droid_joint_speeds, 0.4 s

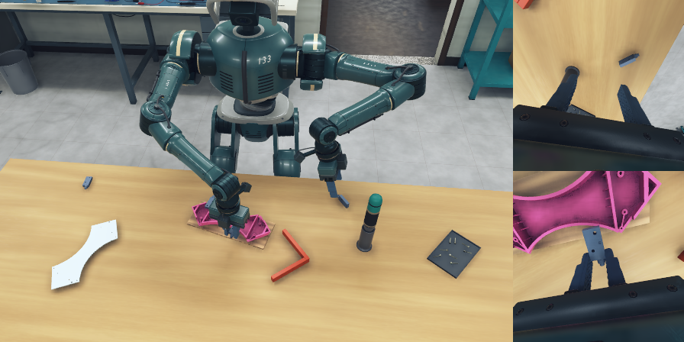R joints 89 4 -108 63 -83 73 -107, 531 -1 67, 0 0 -100, 27 96 0, 21. L joints 109 60 -113 119 -95 91 -43, 400 305 172, 4 25 -97, -98 17 1, 63. Torso joints 358. Base. Camera 1277 213 1123, -69 -12 -72, -13 99 -4

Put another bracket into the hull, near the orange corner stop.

[0.00, 0.01, 0.00, 0.01, 0.00, 0.00, 0.00, 0.87, 0.00, 0.00, 0.00, 0.01, 0.00, 0.00, 0.01, 0.42, 0.000, 0.003, 0.106, 0.004]
